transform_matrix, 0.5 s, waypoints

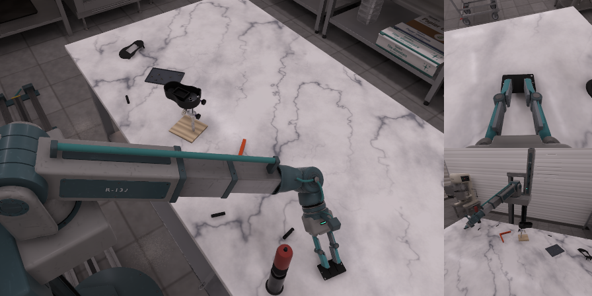R 608 -396 33, -14 -74 -65, -98 21 -2, 22. Base. Camera 141 -568 972, 36 54 -76, 83 -56 0
matrix: -0.148 -0.978 -0.144 0.608 -0.635 0.205 -0.745 -0.396 0.758 -0.019 -0.652 0.033; gripper: 0.022
base: 0.000 0.000 0.000

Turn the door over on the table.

matrix: -0.701 -0.683 -0.206 0.644 -0.640 0.729 -0.240 -0.403 0.315 -0.036 -0.949 0.052; gripper: 0.017
